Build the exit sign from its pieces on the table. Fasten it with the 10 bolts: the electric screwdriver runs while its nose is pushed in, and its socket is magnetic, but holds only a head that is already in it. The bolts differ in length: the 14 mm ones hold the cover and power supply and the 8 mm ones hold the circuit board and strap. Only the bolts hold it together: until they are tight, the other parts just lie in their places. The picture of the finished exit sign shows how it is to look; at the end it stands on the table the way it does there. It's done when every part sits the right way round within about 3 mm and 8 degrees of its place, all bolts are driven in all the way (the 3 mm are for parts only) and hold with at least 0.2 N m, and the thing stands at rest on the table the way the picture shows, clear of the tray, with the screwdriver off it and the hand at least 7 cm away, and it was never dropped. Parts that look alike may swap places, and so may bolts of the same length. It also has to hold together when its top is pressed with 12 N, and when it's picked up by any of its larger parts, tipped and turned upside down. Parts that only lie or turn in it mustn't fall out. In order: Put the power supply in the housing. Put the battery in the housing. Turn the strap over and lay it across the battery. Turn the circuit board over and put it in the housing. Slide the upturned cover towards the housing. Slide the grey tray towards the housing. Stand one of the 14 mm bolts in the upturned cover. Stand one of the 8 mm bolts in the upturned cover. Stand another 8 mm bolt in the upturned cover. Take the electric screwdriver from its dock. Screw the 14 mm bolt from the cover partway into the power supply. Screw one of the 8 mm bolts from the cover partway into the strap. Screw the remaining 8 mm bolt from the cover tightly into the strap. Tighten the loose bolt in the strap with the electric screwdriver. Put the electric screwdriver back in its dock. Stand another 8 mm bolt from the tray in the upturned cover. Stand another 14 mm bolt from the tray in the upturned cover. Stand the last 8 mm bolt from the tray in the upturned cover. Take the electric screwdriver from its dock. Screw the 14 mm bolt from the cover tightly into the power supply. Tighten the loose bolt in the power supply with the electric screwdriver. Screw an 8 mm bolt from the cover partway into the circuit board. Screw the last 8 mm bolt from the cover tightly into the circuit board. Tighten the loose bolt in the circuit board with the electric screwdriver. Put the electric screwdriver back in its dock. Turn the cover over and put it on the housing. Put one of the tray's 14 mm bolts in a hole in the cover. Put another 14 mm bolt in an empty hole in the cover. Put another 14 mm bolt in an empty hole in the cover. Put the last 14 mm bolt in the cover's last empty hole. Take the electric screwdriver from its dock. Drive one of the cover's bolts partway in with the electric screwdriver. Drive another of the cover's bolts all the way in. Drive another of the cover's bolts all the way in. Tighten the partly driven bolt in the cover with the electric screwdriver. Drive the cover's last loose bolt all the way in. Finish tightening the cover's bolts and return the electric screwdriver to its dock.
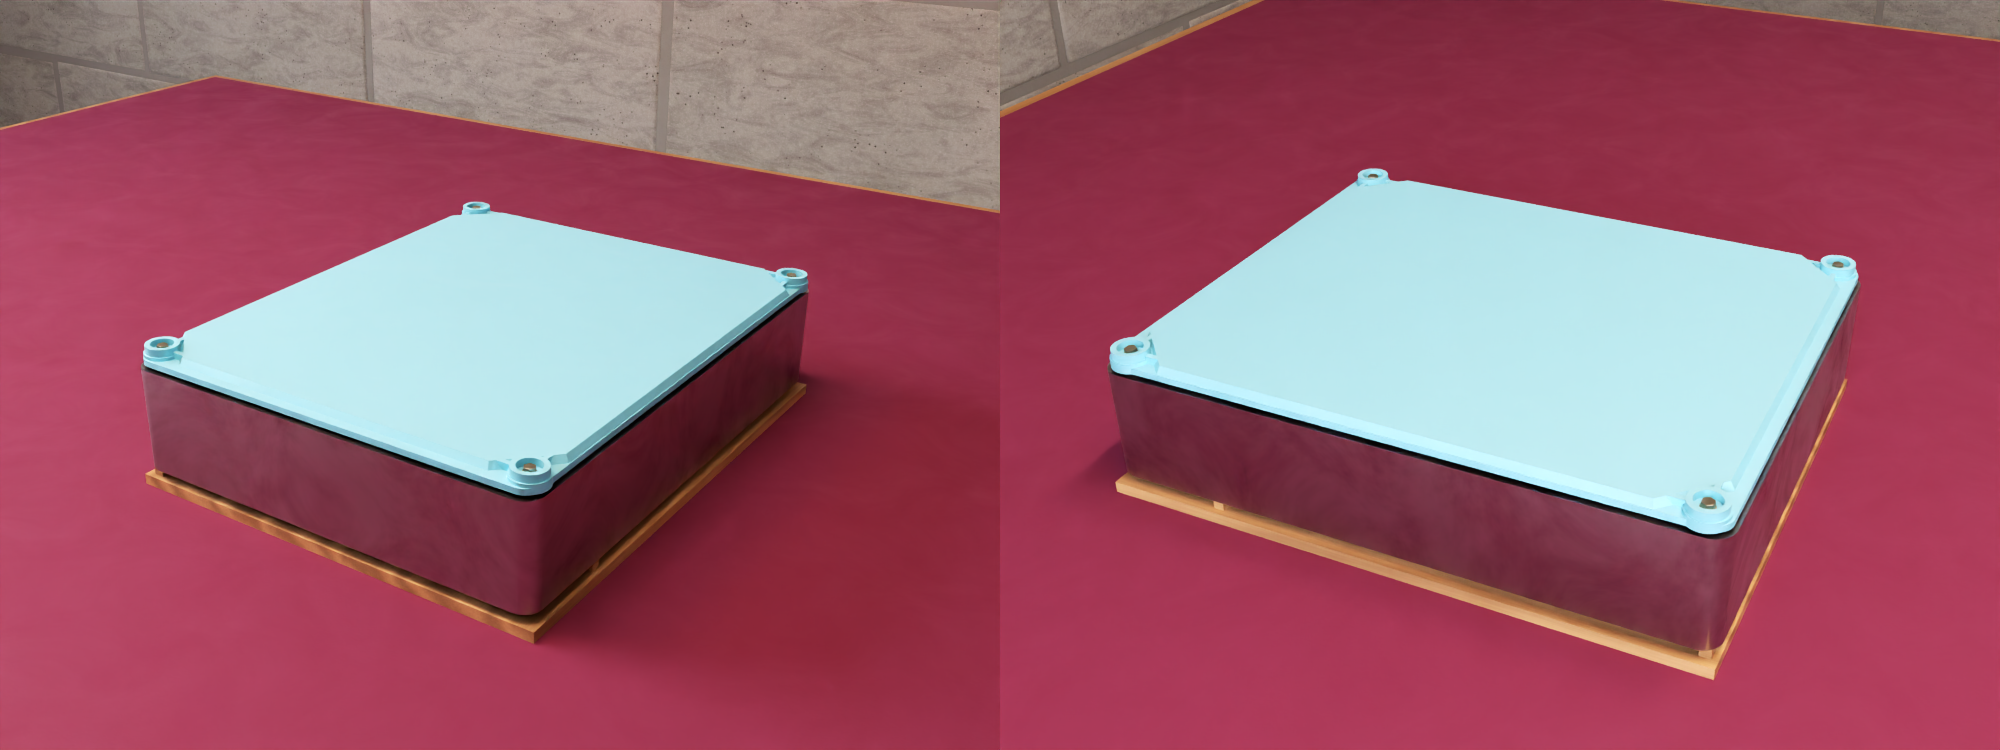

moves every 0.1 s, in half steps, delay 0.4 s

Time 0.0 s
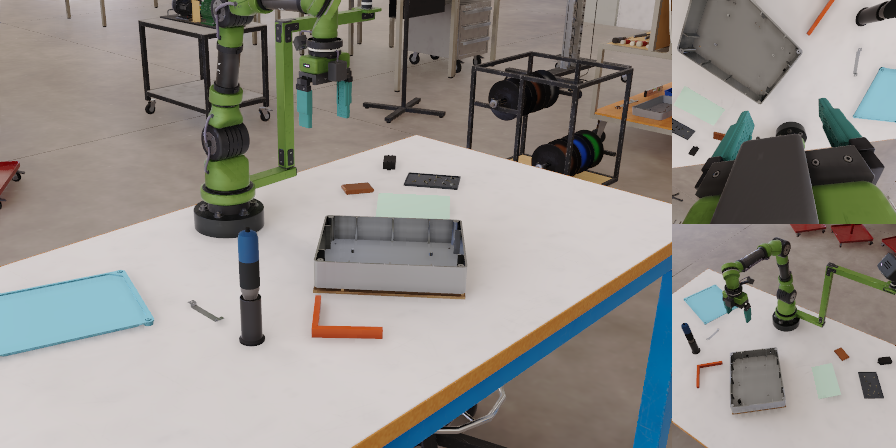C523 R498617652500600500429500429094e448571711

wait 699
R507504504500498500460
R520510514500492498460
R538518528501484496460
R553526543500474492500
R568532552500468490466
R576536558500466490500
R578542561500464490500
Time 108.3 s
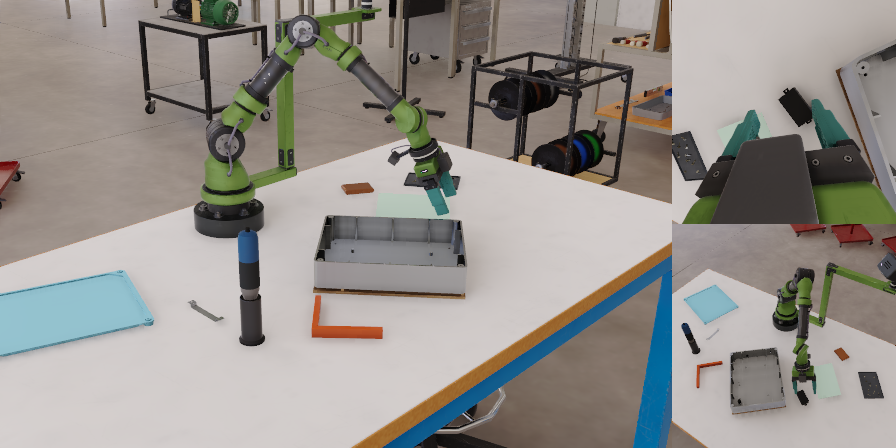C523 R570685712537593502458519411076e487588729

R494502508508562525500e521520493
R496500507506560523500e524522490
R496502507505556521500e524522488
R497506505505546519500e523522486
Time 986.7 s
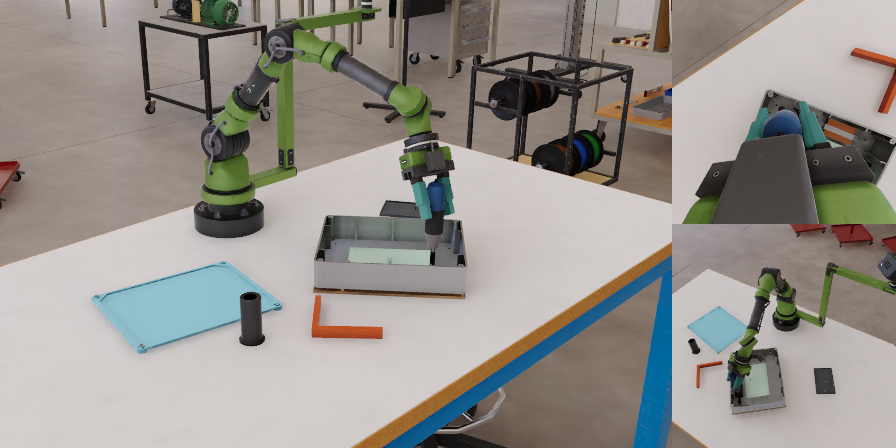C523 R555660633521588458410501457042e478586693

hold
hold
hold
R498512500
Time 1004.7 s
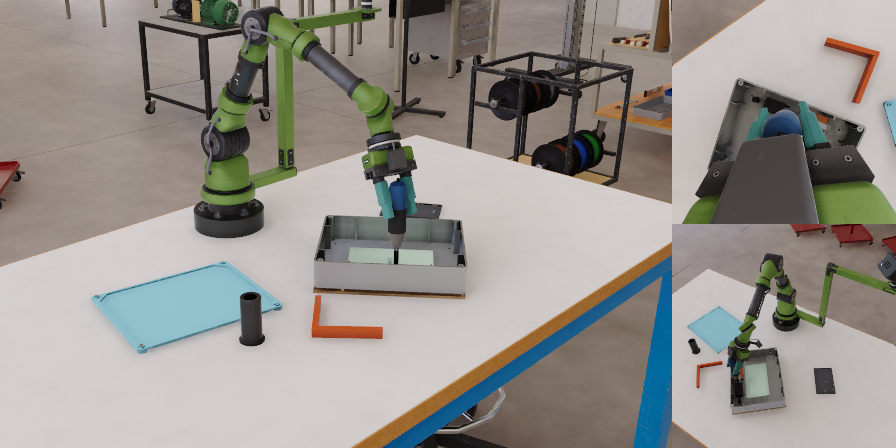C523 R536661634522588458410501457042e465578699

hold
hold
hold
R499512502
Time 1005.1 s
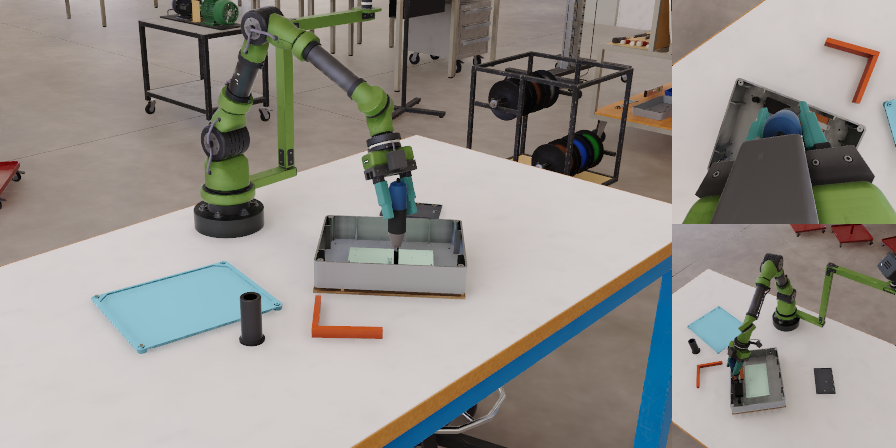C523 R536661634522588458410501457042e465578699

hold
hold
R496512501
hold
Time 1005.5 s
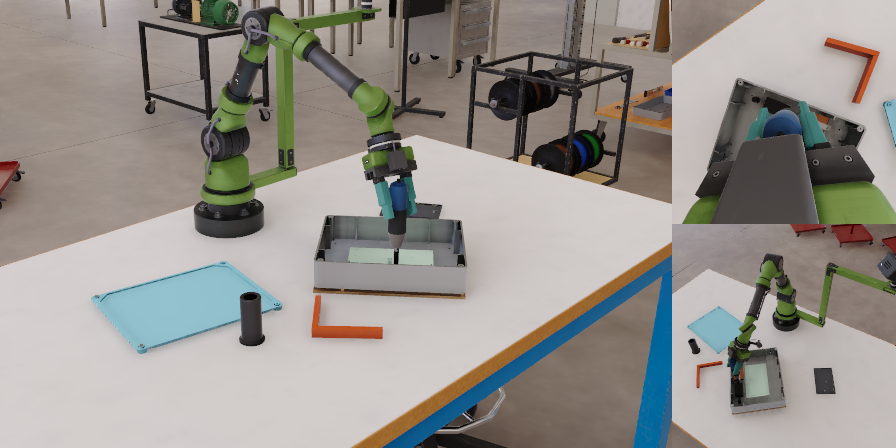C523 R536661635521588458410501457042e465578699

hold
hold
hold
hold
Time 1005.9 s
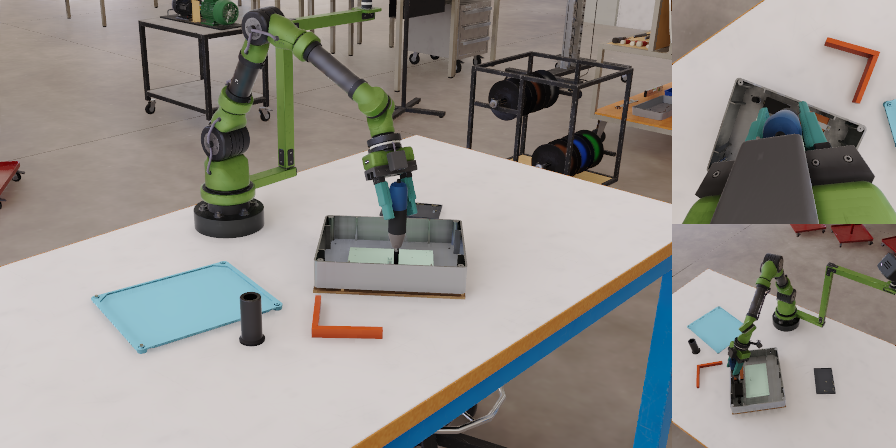C523 R536661634522588458410501457042e465578699

hold
hold
hold
hold
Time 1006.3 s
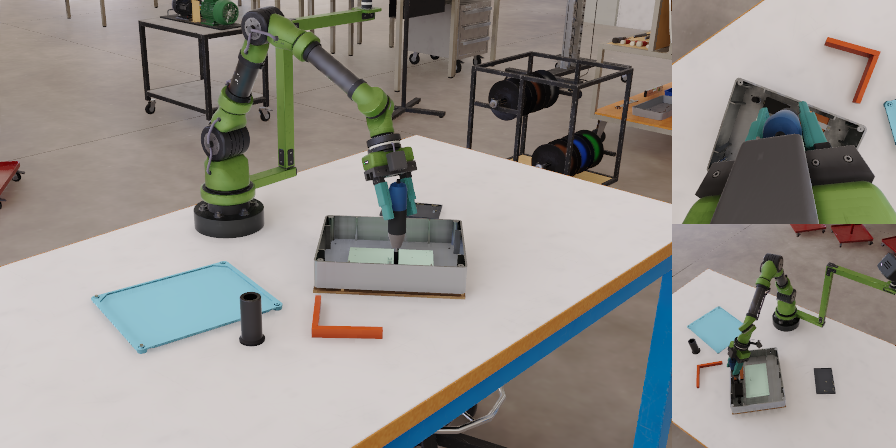C523 R536661634522588458410501457042e465578699

hold
hold
hold
hold
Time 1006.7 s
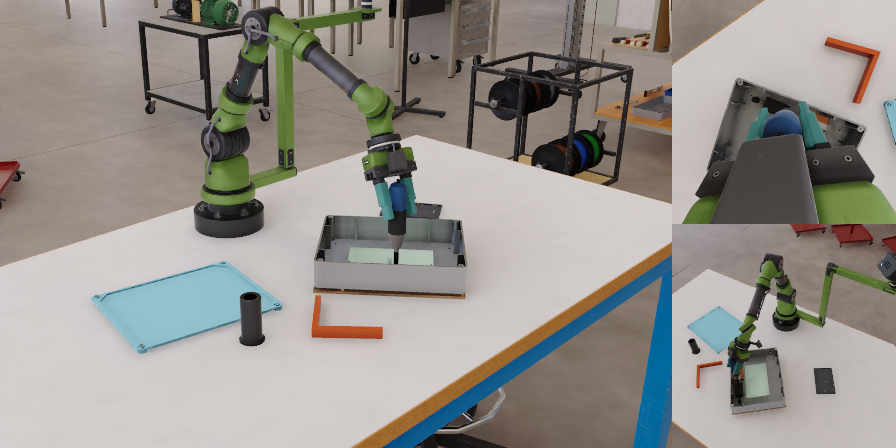C523 R536661634522588458410501457042e465578699

hold
hold
hold
hold
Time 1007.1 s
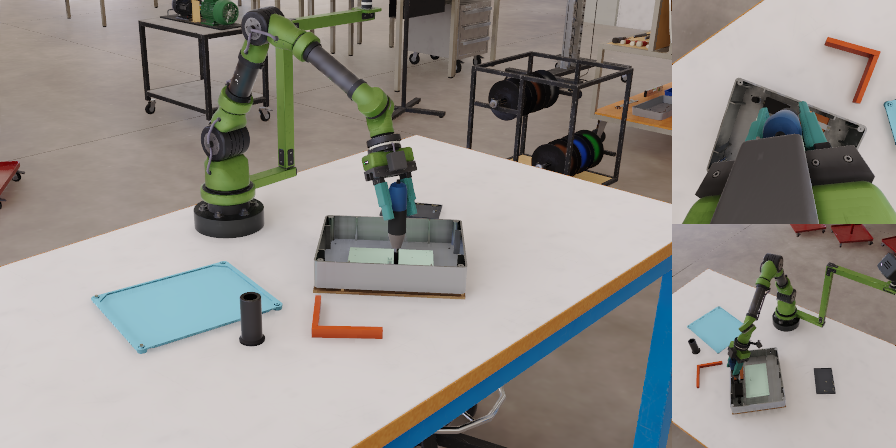C523 R536661634522588458410501457042e465578699

hold
hold
hold
hold
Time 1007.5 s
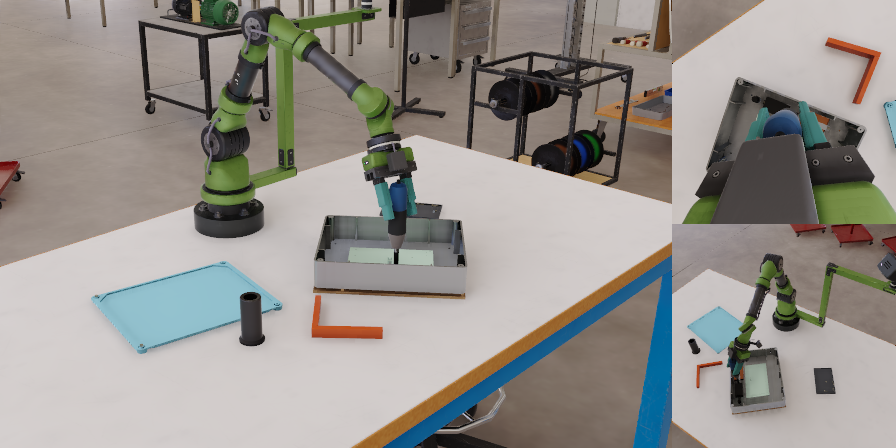C523 R536661634522588458410501456042e465578699

hold
hold
hold
hold
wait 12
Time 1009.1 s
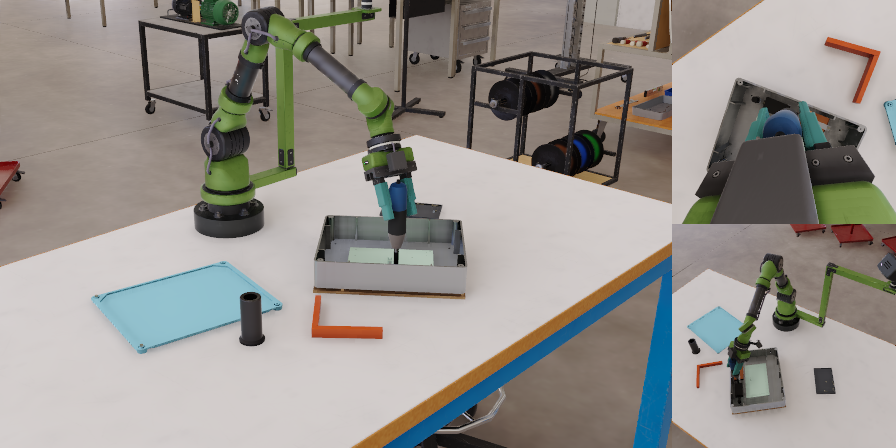C523 R536661634522588458410501457042e465578699

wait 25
R498502500
R500494500
R500484500
R500472500
R500448500
R504438501500502500500
R526440496500506498500
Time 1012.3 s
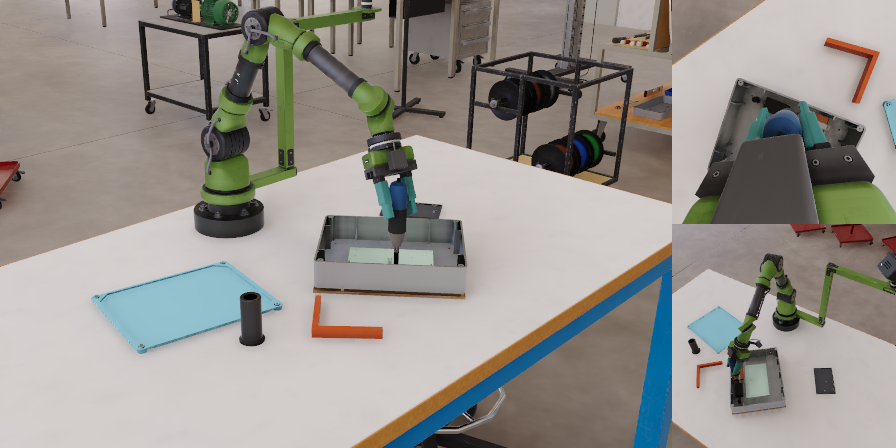C523 R536661634521588458410501457042e465578699

R552452492500512498500
R569474490500520500500
R580494489498522500500
R561520489498518500500
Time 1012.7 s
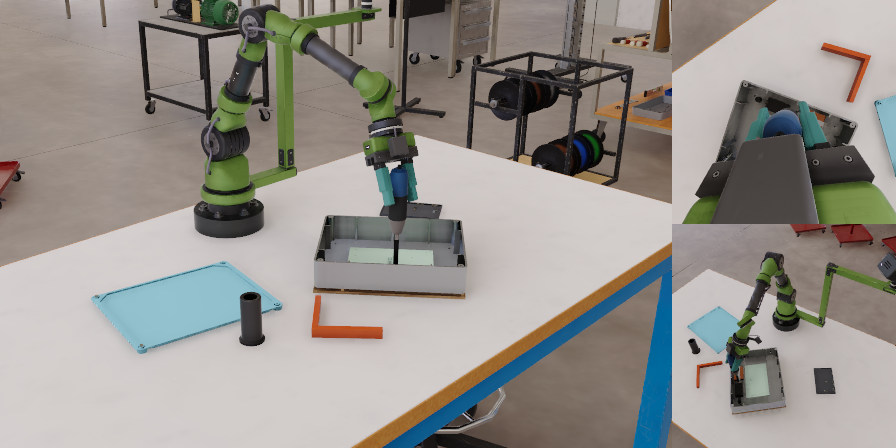C523 R537650634520588458409501458042e464578700

R531538491
R511538493500502498500
R504528499
R500514502
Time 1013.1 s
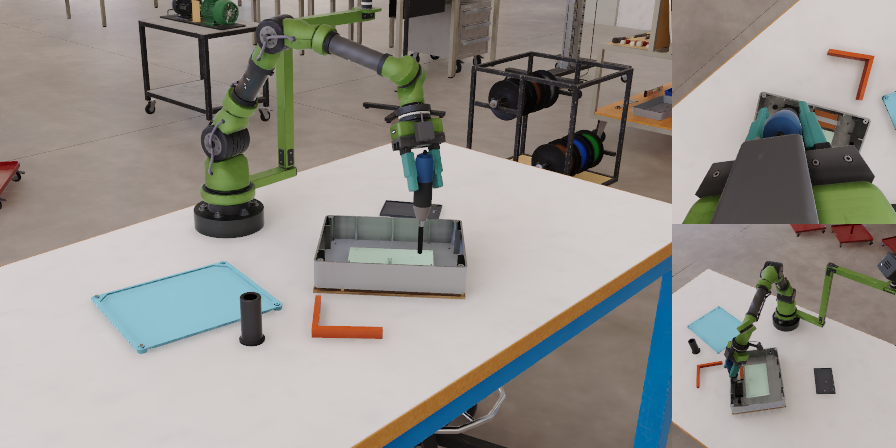C523 R552647632514589456404500471042e479586696

R500504502
R500498500
hold
hold
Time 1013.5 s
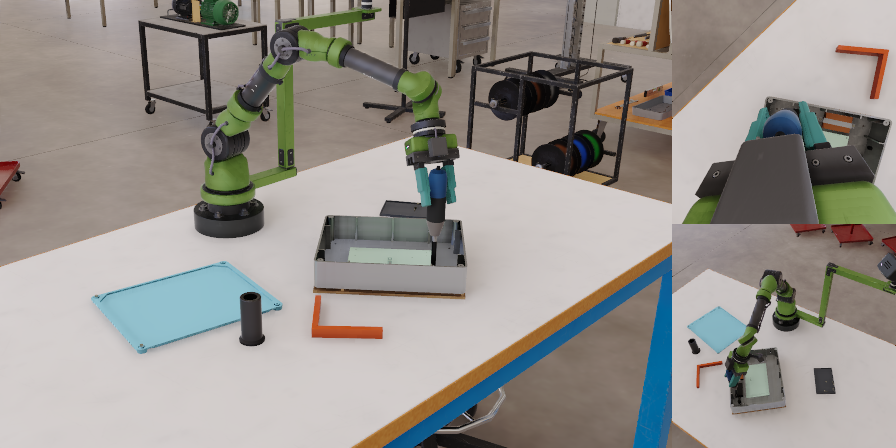C523 R555654631513588455404501473042e481588694

hold
hold
hold
hold
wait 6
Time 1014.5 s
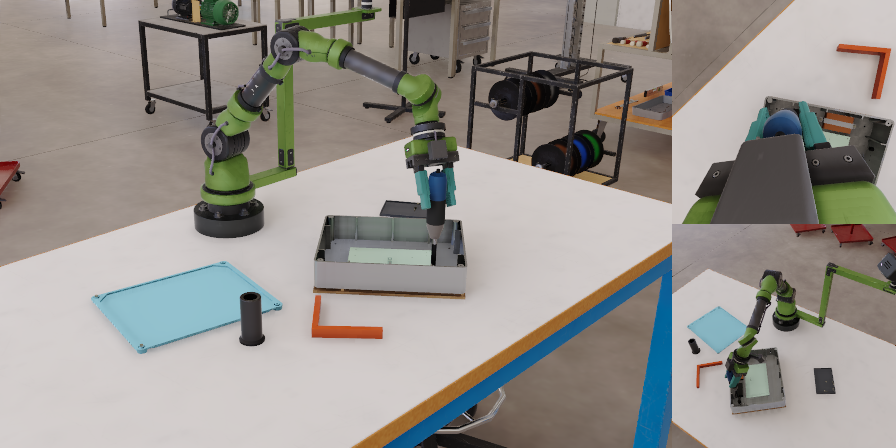C523 R555655631513588455404501473042e481588694

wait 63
R500500502
R499508504
R498514507
R497514505
R497512503
R498508500
hold
hold
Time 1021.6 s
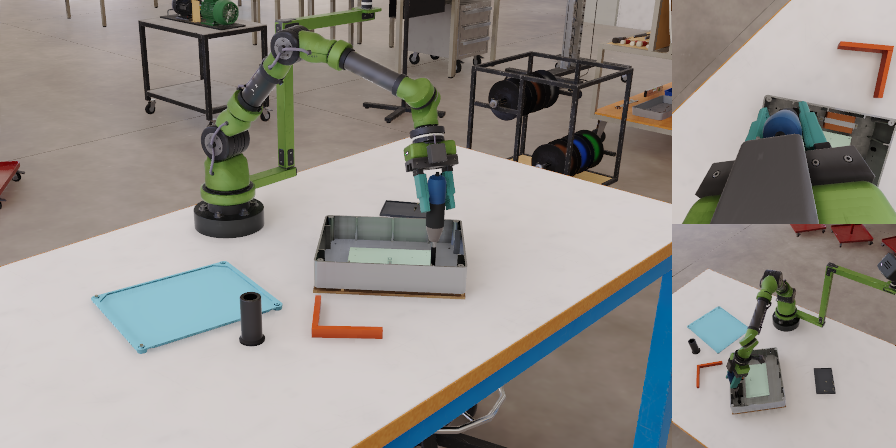C523 R554657632513588455404501473042e481588695

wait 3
R500498502
R500504502
R500508502
R500510502
R500508502
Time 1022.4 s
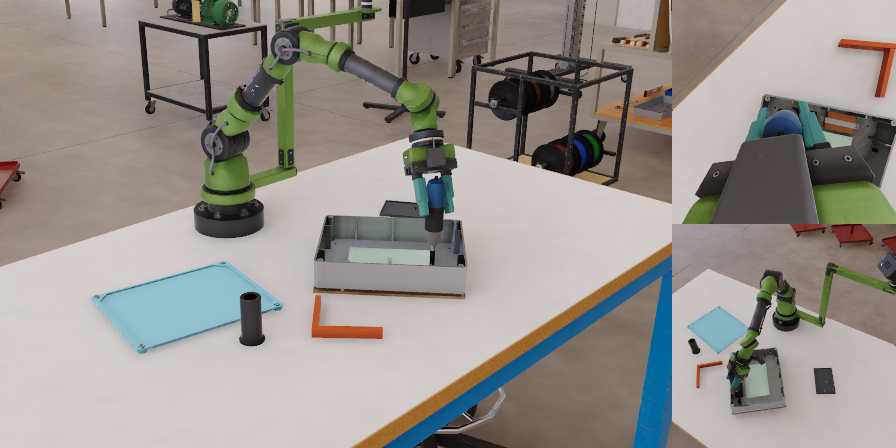C523 R554659632513588455404501473042e481588695

R500510502
R500512502
R498512500
R498514500
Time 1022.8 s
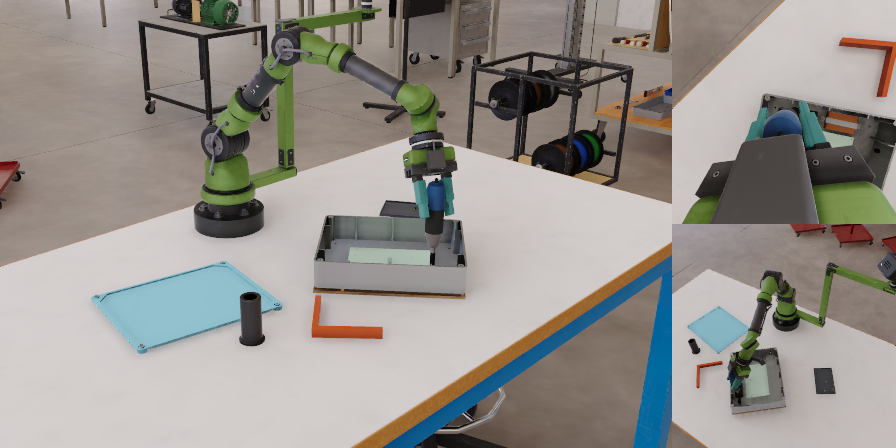C523 R554660632513588455404501473042e481588695

R498514500
R498514500
R496514501
R497516503
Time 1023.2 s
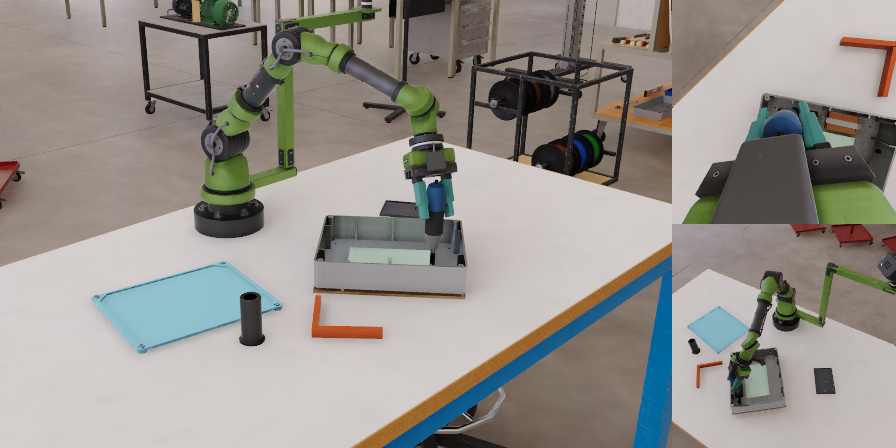C523 R554661633514588455404501473042e481588695

hold
hold
hold
hold
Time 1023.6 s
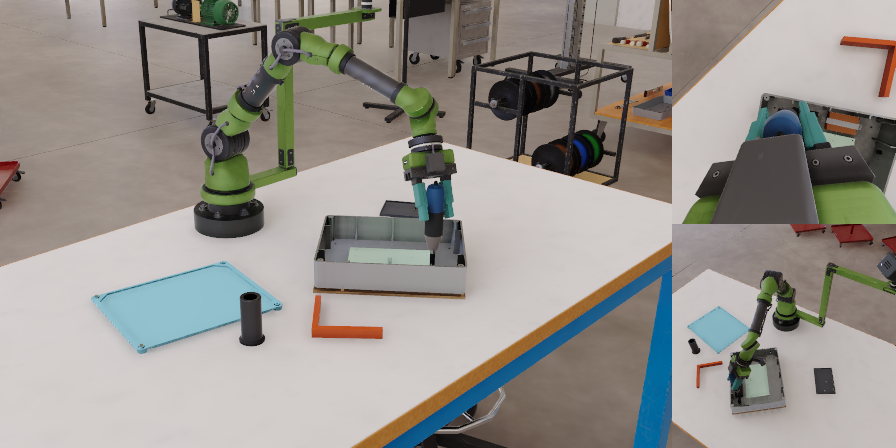C523 R554662633514588455404501473042e481588695

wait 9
R498512500
R500506500
R500498498
R498494499
R498490500
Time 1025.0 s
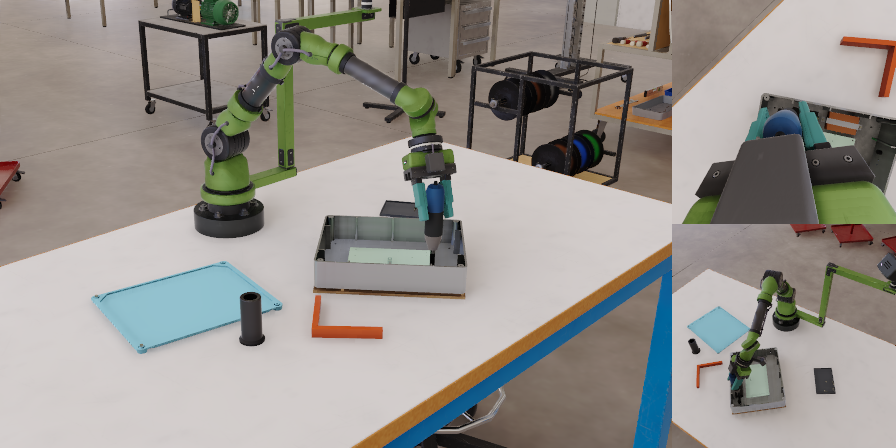C523 R554662633514588454404501473042e481588695

R498482500
R500474502
R500472500
R500482500
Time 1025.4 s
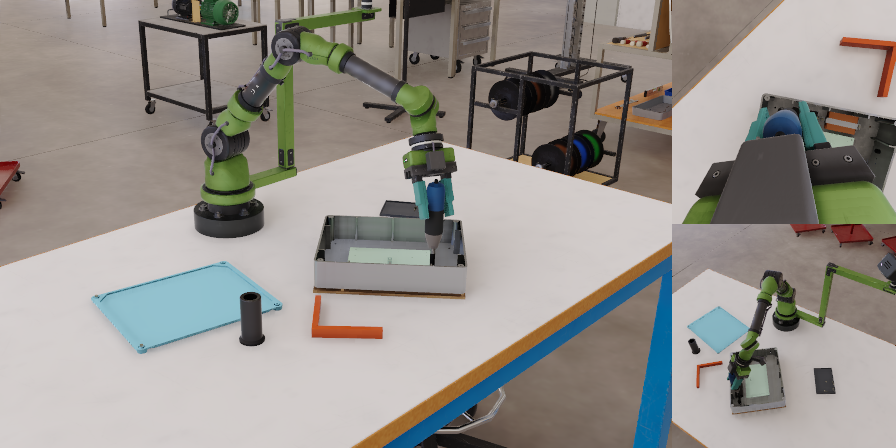C523 R554661632514588455404501473042e481588695

hold
R500496500
hold
hold
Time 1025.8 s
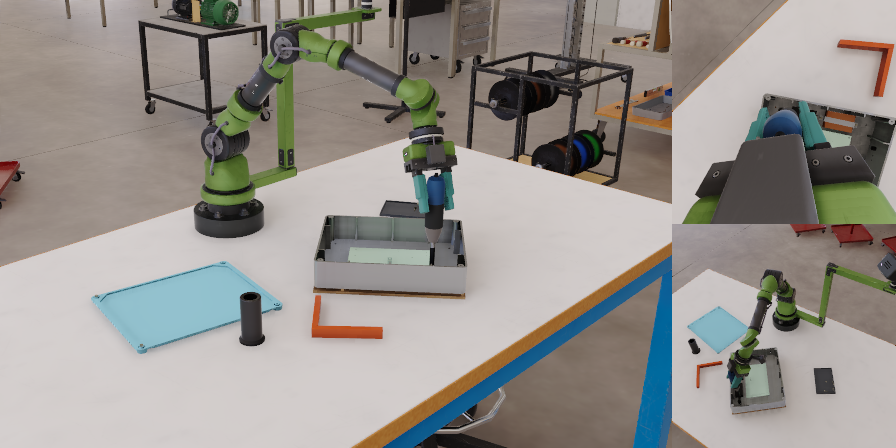C523 R554656632513588455404501473042e480587695

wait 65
R500492500
R500476502
R500458500
R492440494
R473442480500502500500
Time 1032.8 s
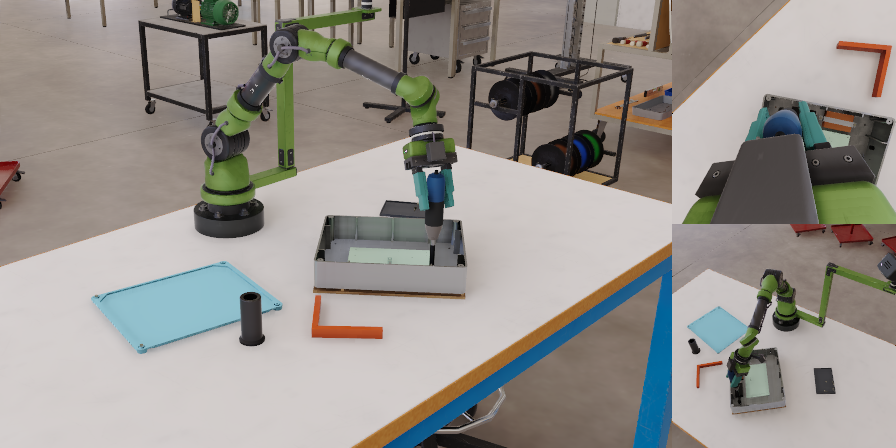C523 R554655632513588455404501473042e480587695

R443468460502504500500
R420496447502504501500
R409502446502502501500
R410500450505502503500e452482487
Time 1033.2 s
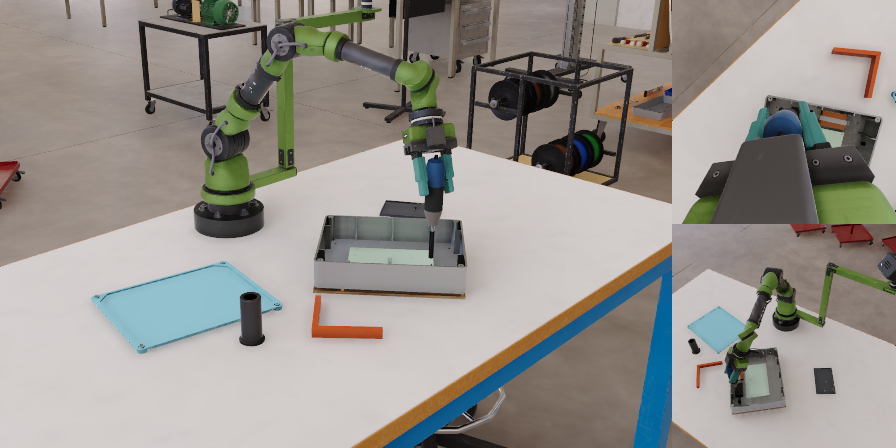C523 R551645631513588455404501474042e477585696

R412500449
R412504449502504501500
R408506450502504501500
R406508451505504503500
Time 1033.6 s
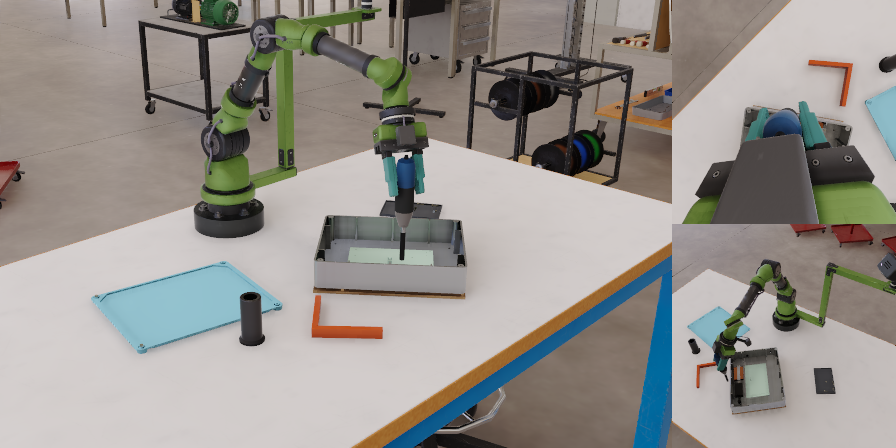C523 R533645619511590457403501476042e468581693

R408506452
R409506454502502501500
R408504458502504501500
R403502466
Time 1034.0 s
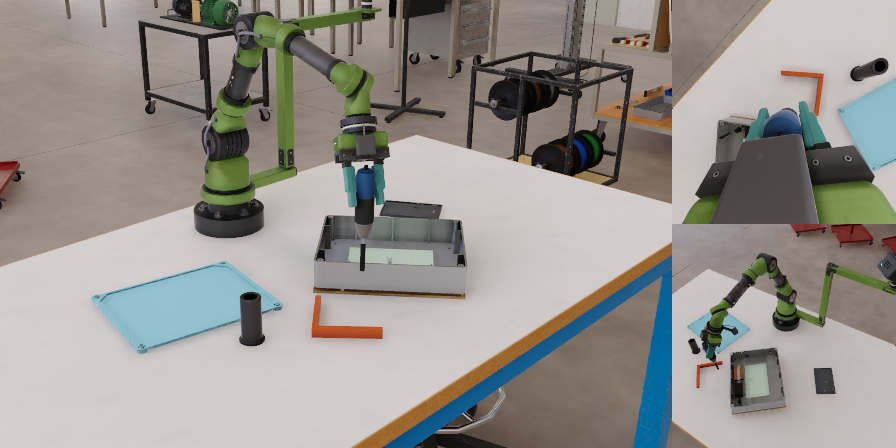C523 R513646608509591459402500478042e460579691

R401500474502502500500
R399500483500504500500
R399504489500504500500
R395506492
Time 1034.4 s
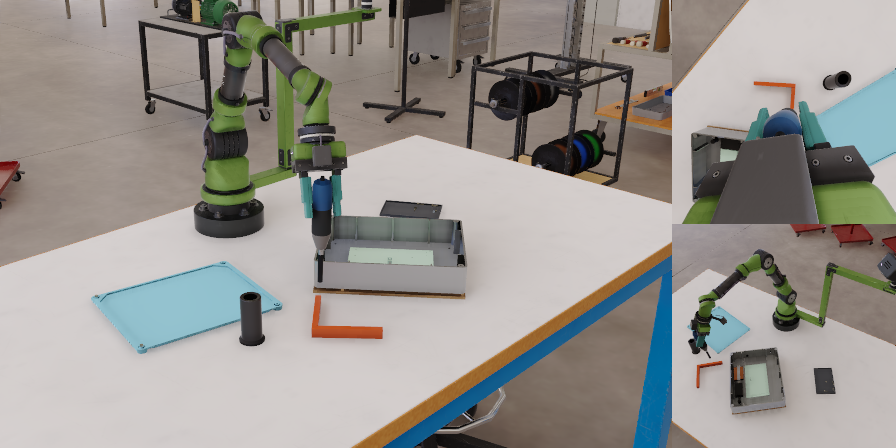C523 R493648599508592461402500480042e454578689

R391506493502502500500
R391504493500504500500
R396504494500504500500
R399504497500504498500
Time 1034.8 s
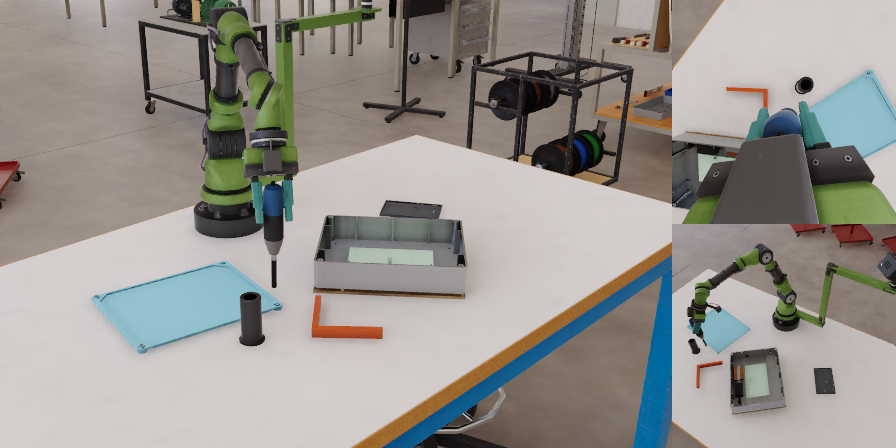C523 R470649596507592461402500482042e446576691

R401504505
R400502514498502500500
R398502522498504500500
R398502529498504500500
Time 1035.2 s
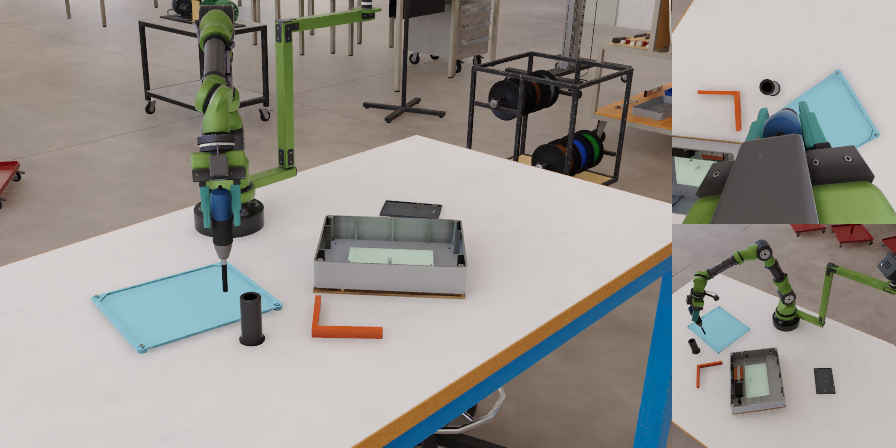C523 R448650595507592461401501484042e440576692

R401502534498504500500e490494519
R405500539496504501500
R407500541496502501500e497496513
R403502542496502501500
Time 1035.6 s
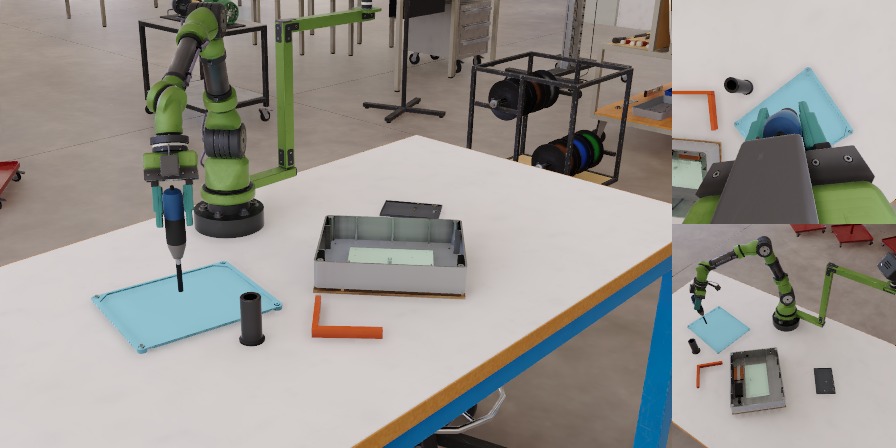C523 R425651599507591459401501486042e435575695

R405504541496502499500e494500499
R403506542496504501500
R416506536496504501500e491504490
R431510531
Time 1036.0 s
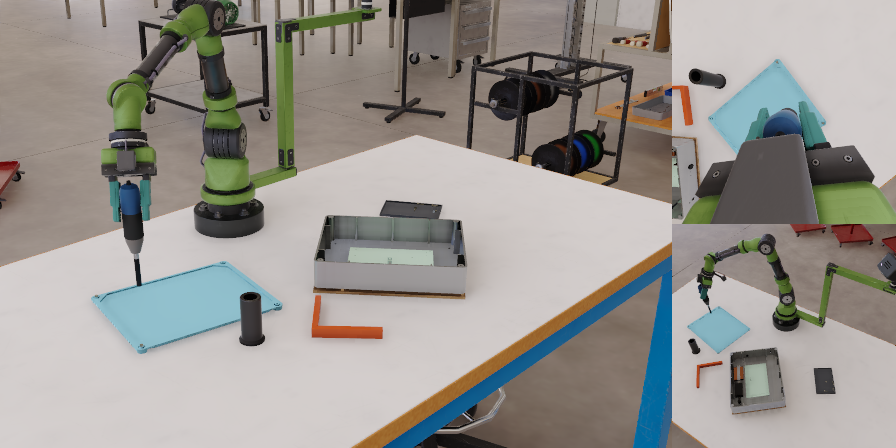C523 R405652608506590456401501488042e434574699

R464520515e499508478
R485522506
R498512500
hold
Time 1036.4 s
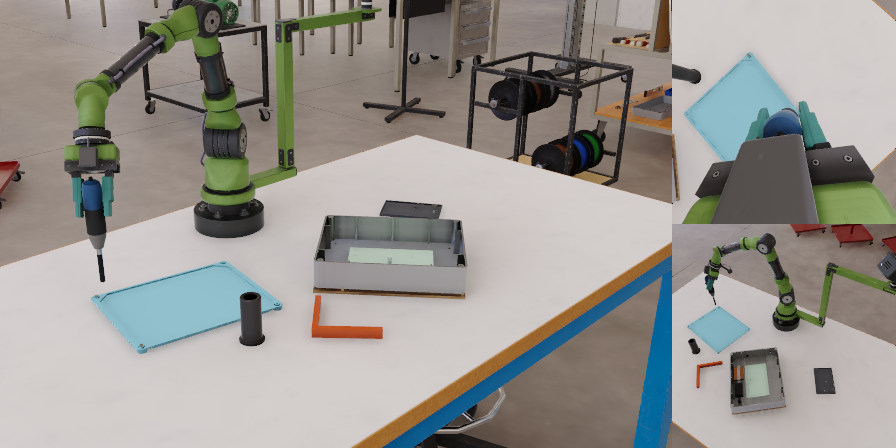C523 R387654616505589454400501491042e431574697

hold
hold
hold
hold
